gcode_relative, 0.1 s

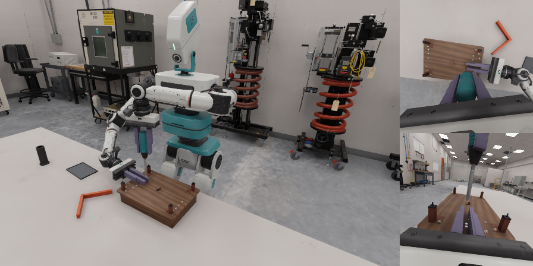R 455 34 77, 2 99 -10, 100 -2 1, 14. L 452 42 238, 1 0 -100, 26 -97 0, 37. Base. Camera 1070 628 687, -81 -42 -40, -48 88 4

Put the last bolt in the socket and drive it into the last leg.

T2 G91 G1 X0.3 Y0.8 Z-0.3 A0.0 B0.0 C0.0 S0.0
